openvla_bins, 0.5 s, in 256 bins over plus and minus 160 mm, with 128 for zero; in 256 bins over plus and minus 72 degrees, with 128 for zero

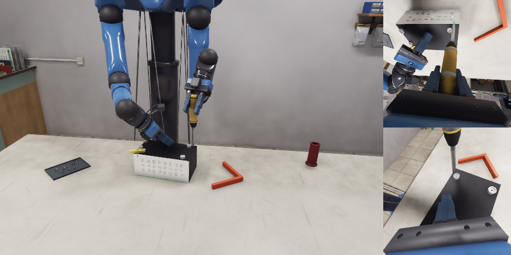R -89 58 1120, 64 55 53, 39 36 -85, 0. L 0 -65 1058, -30 93 -23, 89 19 -41, 34. Base. Camera 609, 1 -92 -39

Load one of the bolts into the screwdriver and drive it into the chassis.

128 127 128 128 128 128 4 128 128 128 128 128 128 66 128 128 128
